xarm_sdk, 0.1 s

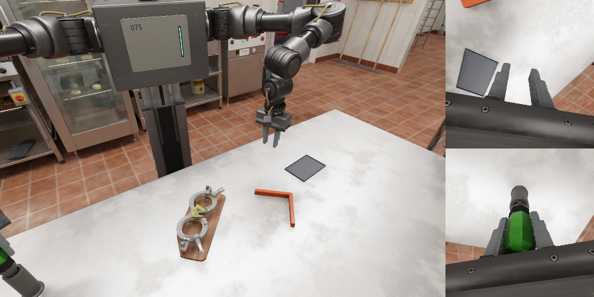R 583 -478 161, 1 0 -100, 59 -81 0, 33. L 427 299 153, 0 0 -100, -86 -50 0, 30. Base. Camera 1018 -119 642, -75 29 -59, 38 93 -2
right.set_servo_cartesian([583.5, -477.7, 160.6, 179.8, -0.5, 36.3])
right.set_gripper_position(253)
left.set_servo_cartesian([427.4, 298.8, 152.9, 179.8, 0.2, -59.7])
left.set_gripper_position(232)
base.move(0.0, 0.0, 0.0)

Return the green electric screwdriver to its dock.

right.set_servo_cartesian([583.3, -477.1, 155.6, 179.8, -0.5, 36.4])
right.set_gripper_position(9)
left.set_servo_cartesian([427.0, 299.2, 152.9, 179.8, 0.2, -59.7])
base.move(-0.1, 0.1, 0.0)
